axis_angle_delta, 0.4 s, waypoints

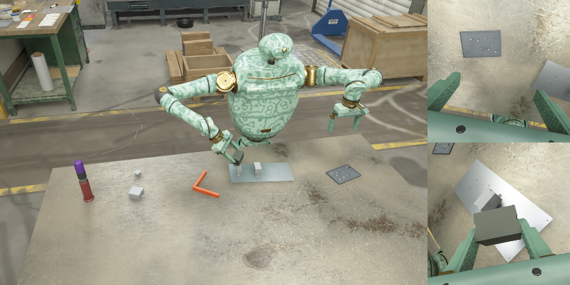R 416 -249 116, 21 64 -74, 73 -60 -31, 58. L 512 216 279, 0 0 -100, 0 -100 0, 110. Base. Camera 1586 -605 1090, -79 17 -59, 20 98 1

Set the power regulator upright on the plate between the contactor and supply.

right position: 1.0 3.9 -1.6; rotation: -0.05 -0.55 0.84 28.7; gripper: 4.4
left position: 0.0 0.0 0.0
base: 0.0 0.0 0.0
